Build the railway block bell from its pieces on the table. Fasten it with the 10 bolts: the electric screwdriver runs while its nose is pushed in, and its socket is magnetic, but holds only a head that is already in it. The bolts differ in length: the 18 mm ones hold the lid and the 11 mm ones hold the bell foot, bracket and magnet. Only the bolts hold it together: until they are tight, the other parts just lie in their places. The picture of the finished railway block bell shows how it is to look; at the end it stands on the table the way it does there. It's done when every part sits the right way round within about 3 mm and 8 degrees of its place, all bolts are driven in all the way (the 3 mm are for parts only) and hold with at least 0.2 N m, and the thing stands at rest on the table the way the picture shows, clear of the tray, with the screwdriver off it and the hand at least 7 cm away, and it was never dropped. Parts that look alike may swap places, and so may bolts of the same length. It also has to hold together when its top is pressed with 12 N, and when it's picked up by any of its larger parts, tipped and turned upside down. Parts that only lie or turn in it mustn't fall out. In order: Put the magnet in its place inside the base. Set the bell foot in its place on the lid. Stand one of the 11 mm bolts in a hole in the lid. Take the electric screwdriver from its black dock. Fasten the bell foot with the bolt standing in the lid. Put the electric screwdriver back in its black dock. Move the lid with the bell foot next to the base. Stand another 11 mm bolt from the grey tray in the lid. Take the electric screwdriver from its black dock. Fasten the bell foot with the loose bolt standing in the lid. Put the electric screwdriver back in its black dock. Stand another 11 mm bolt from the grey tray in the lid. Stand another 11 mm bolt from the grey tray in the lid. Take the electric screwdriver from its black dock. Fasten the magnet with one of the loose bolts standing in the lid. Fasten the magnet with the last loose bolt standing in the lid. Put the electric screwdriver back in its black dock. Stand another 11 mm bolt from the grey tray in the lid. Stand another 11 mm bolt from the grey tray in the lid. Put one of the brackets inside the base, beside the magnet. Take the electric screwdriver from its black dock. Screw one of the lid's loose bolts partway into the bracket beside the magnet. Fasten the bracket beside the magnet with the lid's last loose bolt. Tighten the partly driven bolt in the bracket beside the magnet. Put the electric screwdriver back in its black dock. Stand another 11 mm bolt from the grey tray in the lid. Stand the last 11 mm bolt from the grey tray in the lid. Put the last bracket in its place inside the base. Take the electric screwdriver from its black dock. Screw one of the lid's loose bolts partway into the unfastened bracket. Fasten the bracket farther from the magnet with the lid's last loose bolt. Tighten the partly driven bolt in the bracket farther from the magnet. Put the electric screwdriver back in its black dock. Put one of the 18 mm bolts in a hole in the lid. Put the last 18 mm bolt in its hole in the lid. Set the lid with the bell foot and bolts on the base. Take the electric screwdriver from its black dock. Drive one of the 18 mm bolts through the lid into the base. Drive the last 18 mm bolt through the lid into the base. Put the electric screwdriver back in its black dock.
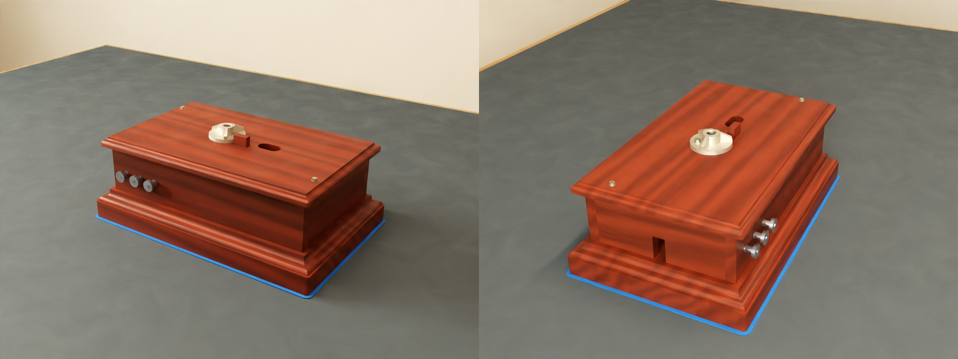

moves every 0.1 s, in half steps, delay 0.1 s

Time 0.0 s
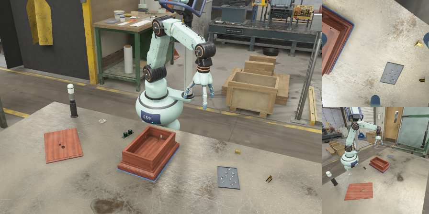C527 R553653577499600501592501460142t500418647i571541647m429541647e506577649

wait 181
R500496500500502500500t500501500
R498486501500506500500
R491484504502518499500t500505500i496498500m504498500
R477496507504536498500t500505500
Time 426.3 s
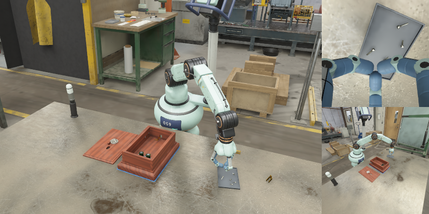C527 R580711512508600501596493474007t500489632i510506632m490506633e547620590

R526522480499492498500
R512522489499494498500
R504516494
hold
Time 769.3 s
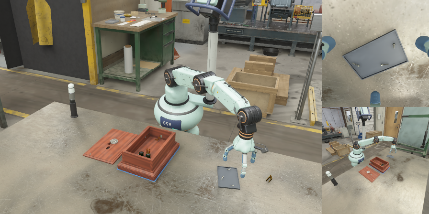C527 R592700509499600501409500458125t500430647i561535647m439535647e559634588

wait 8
Rt500501500m501500500
R500494500500498500500t500504500i497498500m503498500
R500486500t500508501i491495502m509495502
R496488497500496500500t500514501i483490502m517490502
R493498495497492499500t500522500i473484500m527484500
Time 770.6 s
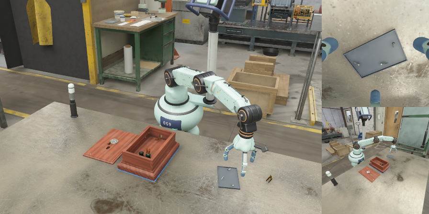C527 R592698509499600501410500457108t500438648i553531648m447531648e559635588

R492508493497488499500
R489512492497488499500t500520497i476486494m524487494
R488516490497488499500t500516496m515492494
R489514492497486499500t500518495i484491493m516491493
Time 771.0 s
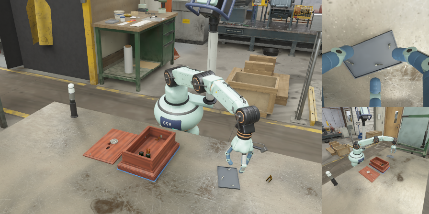C527 R590701507500600499414499449047t500463645i525514644m475514644e557633588

R489516492497486499500t500514494i489494495m511494495
R489514492497488499500t500513493i488494494m511493494
R492516493498488501500t500510493i488493482m513493481
R492514493498486501500t500516485i487492479m513492479
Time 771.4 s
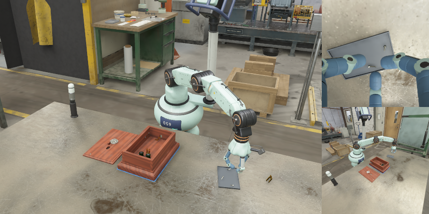C527 R588704505500600497420499440014t500480637i511506635m490506635e556633588

R488518490497484499500t500511487i495497487m505497488
R485524488495478498500t500508489i498499496m502499497
R482530487496476500500t500502496i497500499
R482534487496476500500t500509498i490496497m509495498
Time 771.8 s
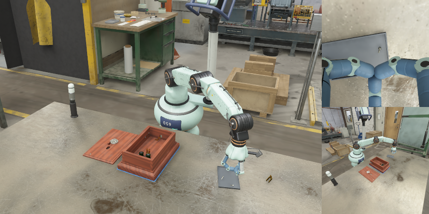C527 R585709502501600495430497429001t500490625i507503624m493503624e554634587

R487532491496480500500t500508500
R494526496497490499500t500508499m509495496
R497516499t500508497i489495493m511494493
R500506500500498500500t500496504i504503504m496502504
